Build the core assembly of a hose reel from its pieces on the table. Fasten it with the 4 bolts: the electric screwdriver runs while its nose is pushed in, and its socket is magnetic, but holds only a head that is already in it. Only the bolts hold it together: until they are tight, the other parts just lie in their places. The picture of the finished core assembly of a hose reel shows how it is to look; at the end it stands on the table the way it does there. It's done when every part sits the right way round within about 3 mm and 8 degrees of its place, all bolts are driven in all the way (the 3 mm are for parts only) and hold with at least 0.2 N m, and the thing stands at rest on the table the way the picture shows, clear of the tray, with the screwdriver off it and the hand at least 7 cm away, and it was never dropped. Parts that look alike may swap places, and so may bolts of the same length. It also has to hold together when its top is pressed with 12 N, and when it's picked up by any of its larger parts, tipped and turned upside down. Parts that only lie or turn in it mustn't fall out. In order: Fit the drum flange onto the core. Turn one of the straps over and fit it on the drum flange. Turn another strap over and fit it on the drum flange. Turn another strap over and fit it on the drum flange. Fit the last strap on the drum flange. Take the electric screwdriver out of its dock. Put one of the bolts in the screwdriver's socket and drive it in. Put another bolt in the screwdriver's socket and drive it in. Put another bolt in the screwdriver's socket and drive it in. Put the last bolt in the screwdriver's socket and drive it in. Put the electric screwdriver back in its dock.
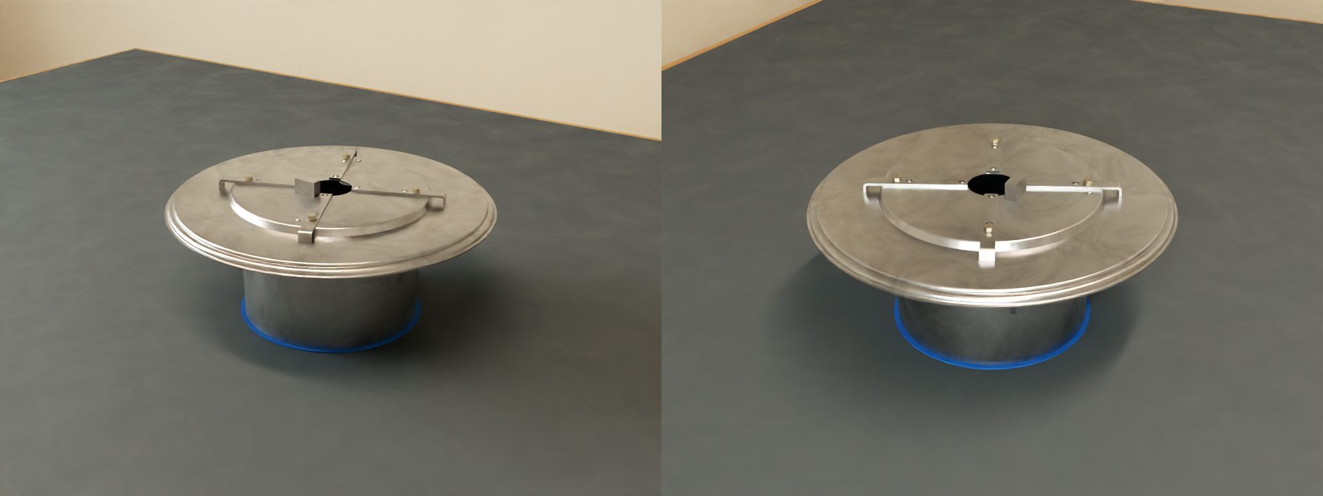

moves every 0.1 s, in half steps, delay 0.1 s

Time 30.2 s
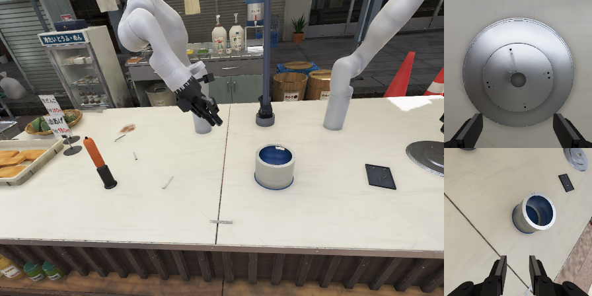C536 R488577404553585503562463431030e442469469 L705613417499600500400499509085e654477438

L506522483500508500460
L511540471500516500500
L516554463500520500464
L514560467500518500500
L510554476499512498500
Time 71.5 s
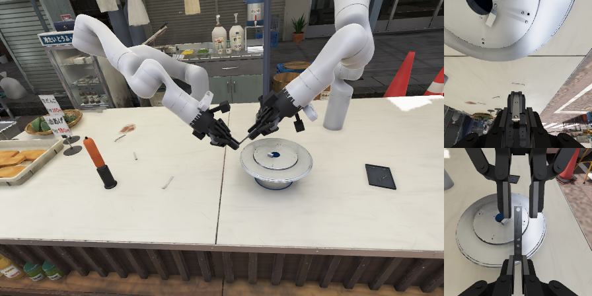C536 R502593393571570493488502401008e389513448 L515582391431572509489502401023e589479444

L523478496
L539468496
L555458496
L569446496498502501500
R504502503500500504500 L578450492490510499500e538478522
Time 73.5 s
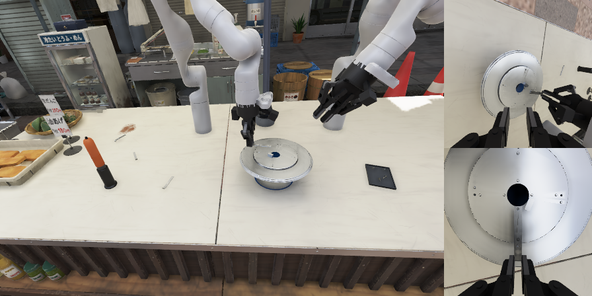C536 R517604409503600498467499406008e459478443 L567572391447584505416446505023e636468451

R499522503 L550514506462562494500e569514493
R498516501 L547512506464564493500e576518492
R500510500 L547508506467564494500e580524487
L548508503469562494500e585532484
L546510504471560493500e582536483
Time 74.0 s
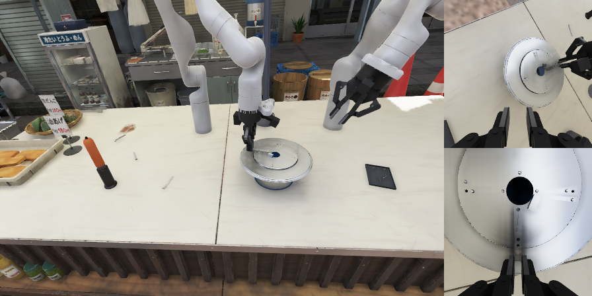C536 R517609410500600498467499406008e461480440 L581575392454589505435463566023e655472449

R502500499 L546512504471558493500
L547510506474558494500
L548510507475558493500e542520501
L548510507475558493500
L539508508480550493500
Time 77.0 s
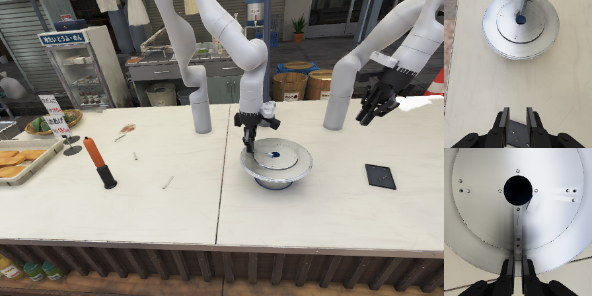C536 R517610409499600499467499406008e463481438 L600579394466594503508500600023e677481449

hold
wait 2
R498502501
hold
hold
Re514494508
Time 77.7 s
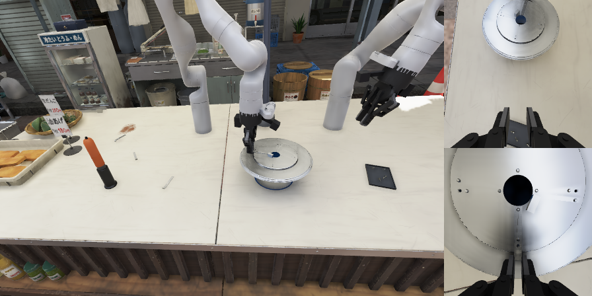C536 R517610409499600499467499406008e463481438 L600579394466594503508500600023e677481449

hold
hold
hold
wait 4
R500500500501500502514
R500500500501500502509
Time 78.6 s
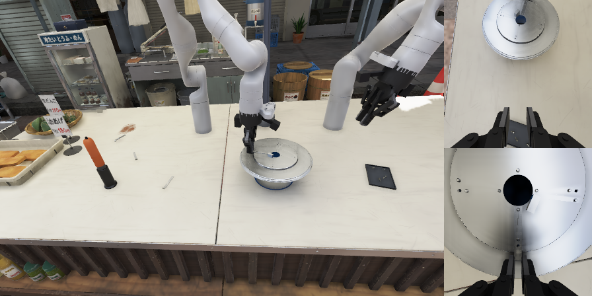C536 R517610409499600499467499406008e464481439 L600579394466594503508500600023e677481449

hold
hold
hold
hold
hold
R500500500500500500505
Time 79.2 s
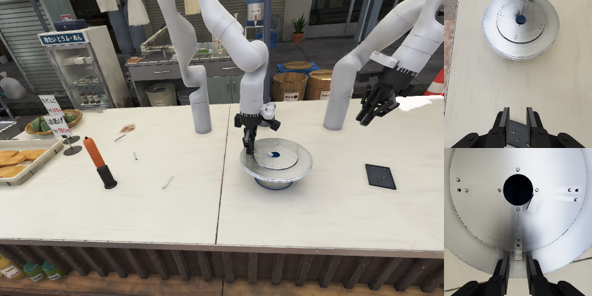C536 R517610409498600500467499406022e465481438 L600579394466594503508500600023e677481449

hold
hold
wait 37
R500494500
R499486498
R496472497500494500505
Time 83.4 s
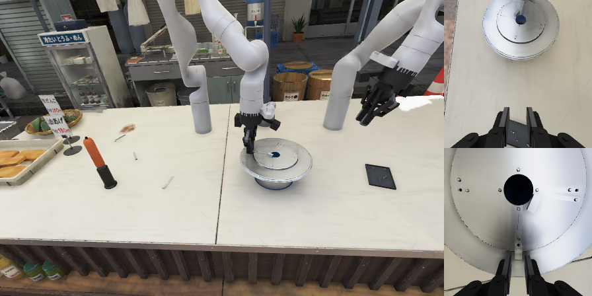C536 R517610409498600500467499406017e465481439 L600579394466594503508500600023e677481449

R490458499502486499500
R475454496501478497500
R454468492500470500500e444494515
R437482490502462499500
R429494485502460499500
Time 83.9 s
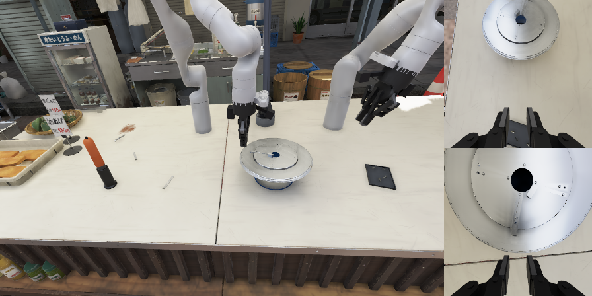C536 R510600408499600499486499401022e457478444 L600579394465594503508500600023e677481449

R423502481502462499500
R422510480502462499500
R418518482501460502500
R419526483500458500500
R419526483502458499500
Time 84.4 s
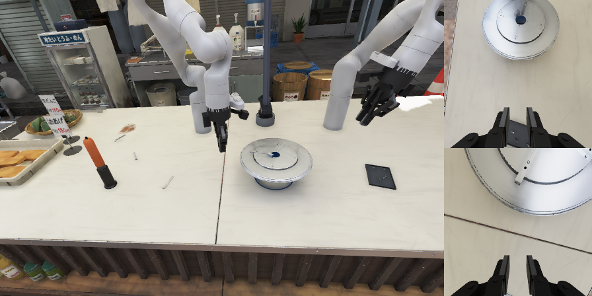C536 R489602403499600500523500403022e440479445 L600579394465594503508500600023e677481449

R417524483502460499500
R419526483500458500500
R418532484500458500500
R419532483500458500500
R418530484500458500500
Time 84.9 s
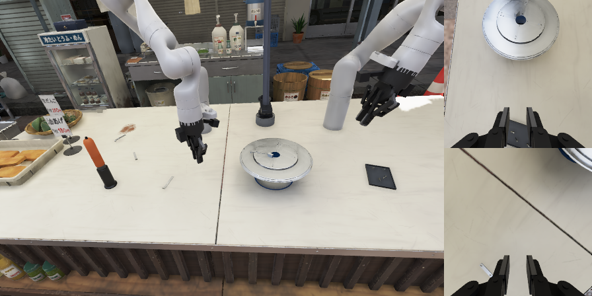C536 R467610399500600501558500419022e423486445 L600579394465594503508500600023e677481449

R419528483498458501500e432540506
R419530483500458500500
R423532481500458500500e422560500
R425536480500460500500e423568502
R427536484498462501500e432564506
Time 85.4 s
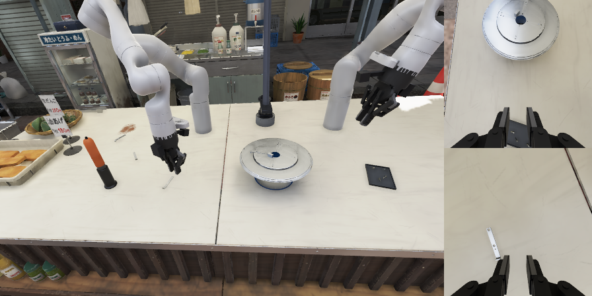C536 R445618395501600501585499448022e403498447 L600579394465594503508500600023e677481449

R438538487498466501500
R454544492500476500500
R475542496501486502500
R488532500
R498518501
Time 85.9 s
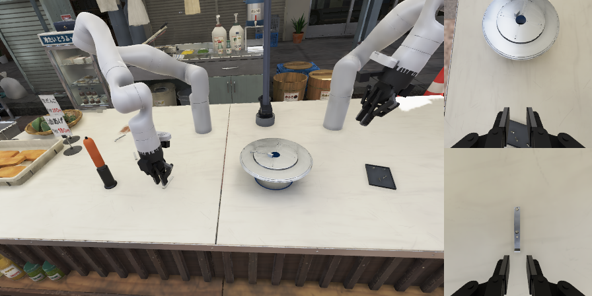C536 R433628392501600501595499469022e390512447 L600579394466594503508500600023e677481449

hold
hold
R500500500
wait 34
R500502500
R499510498499500498500
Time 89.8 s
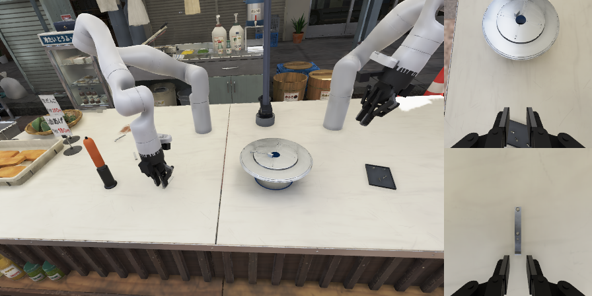C536 R433630393500600501595500468022e391513446 L600579394466594503508500600023e677481449

R497518499
R497522502
R501520502
R503516501
R500508500
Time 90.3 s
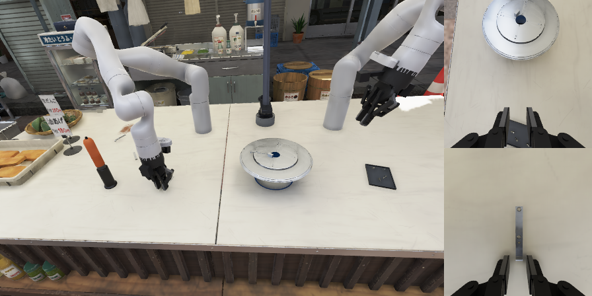C536 R432634393501600501595499468022e389515445 L600579394466594503508500600023e677481449

hold
hold
R500500500500500500477
hold
hold
hold
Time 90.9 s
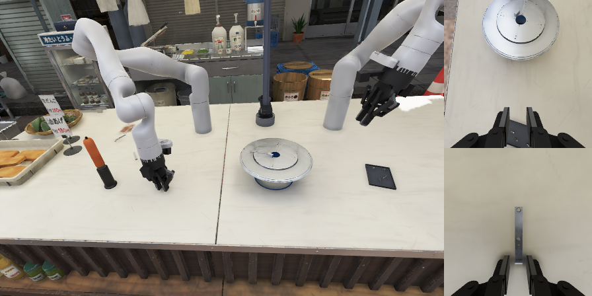C536 R432635393501600500595499468015e389516445 L600579394466594503508500600023e677481449

hold
hold
hold
hold
hold
hold
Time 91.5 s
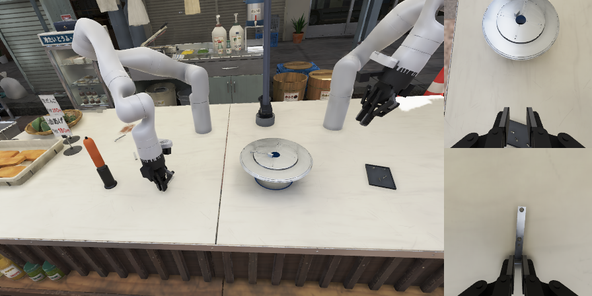C536 R432635393501600500595499468008e389516445 L600579394466594503508500600023e677481449

hold
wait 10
R500494500 L486498499501500502500
R503486501 L467496498501500506500
R505470502499502498500 L442494496501502511500
R512458500500506496500 L424490495503502514500
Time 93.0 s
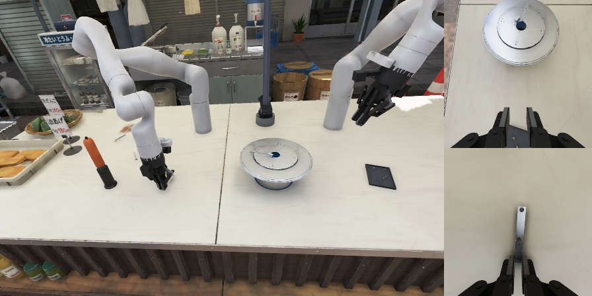C536 R433633393501600500595499468008e390515445 L595579394463593504508499600023e676482447

R532450500500518488500 L407486493504502516500
R555450499501532481500 L397482492503502517500
R575452499502542476500 L397482489504502519500
R585454500507546471500 L401486487504500519500
R591454502509548467500 L402490489504500519500
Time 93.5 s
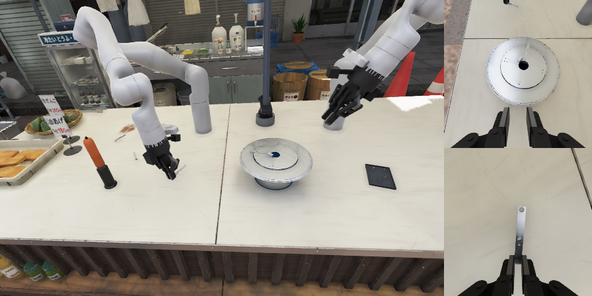C536 R446621393515599499583486445008e391508450 L570575392450586508511497599023e670485434

R591454502509548467500 L396488494502502520500
R588452501512548468500 L397484492502500520500
R588452501516546468500e494502506 L397482489504500519500
R590450500518546467500 L398482486504502519500
R592448501520544466500 L401490492503502517500
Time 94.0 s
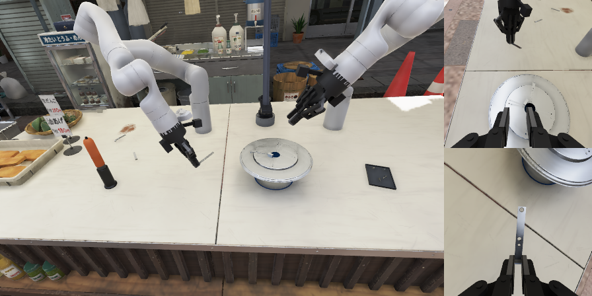C536 R470608393541591497545476414008e392505452 L543571389436576512512495599023e661492420

R594450500523544467500 L416502494501500513500e466530455
R595456502525542467500 L436516497500500509500
R591460502527538466500 L454526500
R583462501526536469500 L464528506499500503500
R564470503520528475500 L476522507
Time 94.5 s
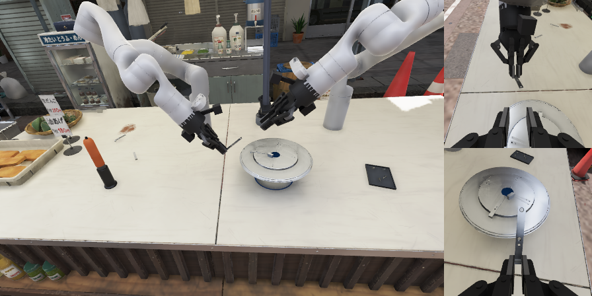C536 R494595393564577495504490401008e393505451 L524574389430571514514494599023e651499408

R543480503513516483500 L486516503
R519492501507508492500
R507498501 L498504501
hold
hold
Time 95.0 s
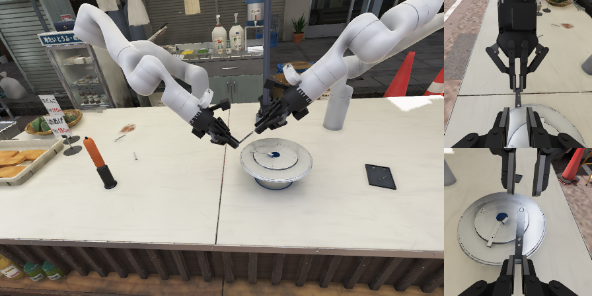C536 R502591393570571494492499400008e394507449 L521577389430570513514495599023e648500406

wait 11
L498502501
L497504502
L493510504500498500500
L489514504
L484514504498500501500
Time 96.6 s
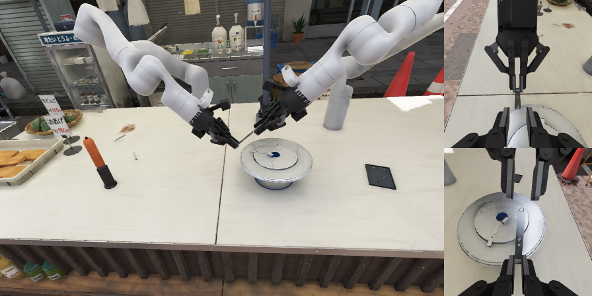C536 R502591393570571494492499400008e393507449 L520579390430570513513495599023e647500406

L485514502
L488512502
L489508501
hold
hold
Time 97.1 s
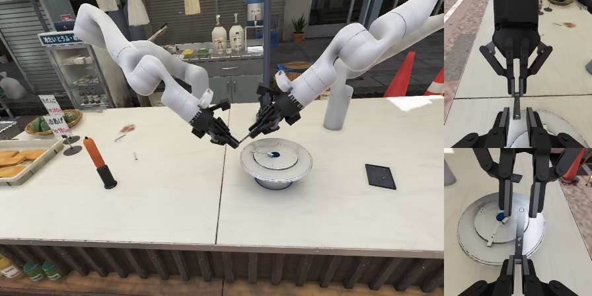C536 R502591393570571494492499400008e394507449 L517581391430570513513496599023e644501405

L500500500500500500477
L500500500
hold
hold
hold
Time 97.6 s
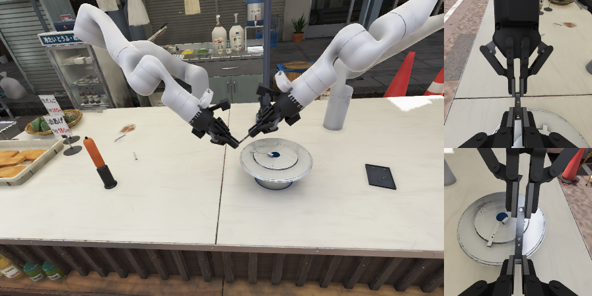C536 R502591393570571494492499400008e393507449 L517582390430570513513496599008e644501404

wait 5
R500500500499500498514
hold
hold
hold
hold
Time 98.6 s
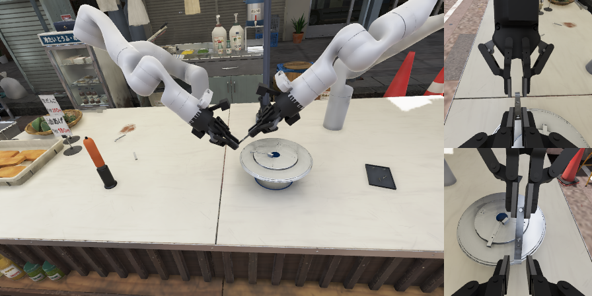C536 R502591393571570494492499400023e393507449 L517581391430570513513496599008e644501405

R498498501
R494494501 L500500500500498500500
R491492500 L500500500508490498500
R491490500 L500498500519480496500
L500500500534468495500
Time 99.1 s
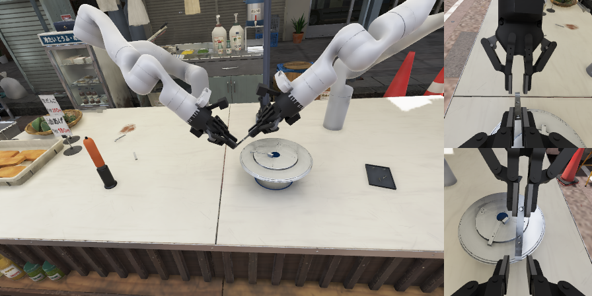C536 R501590393571570494492499400023e392507450 L517582391430570512508491599008e644501405

L500500500546454492500
L500500500552448491500
L497498499552448491500
L499500498551448492500
L500500500551448492500
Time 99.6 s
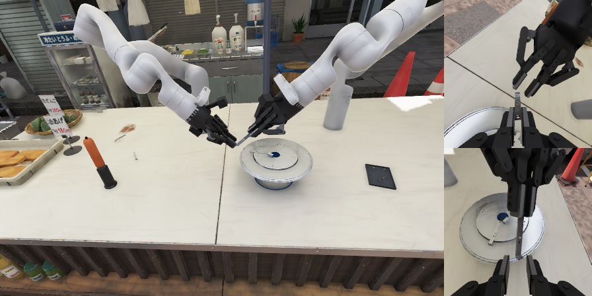C536 R500590393571570494492499400023e392507451 L516581391430570512466451580008e639495409

L500500500550448490500
L500500500550448490500
L500498500551450492500
L500500500551450492500
L500500500548452491500
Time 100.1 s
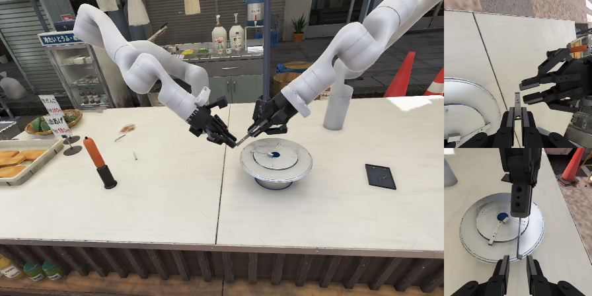C536 R500590393571570494492499400023e392507451 L516581391430570512434429526008e634489415

L501500502548452491500
L502498499548452491500
L501502502548452491500
L500500500548452491500e459476533
L500500500550450490500e443470541
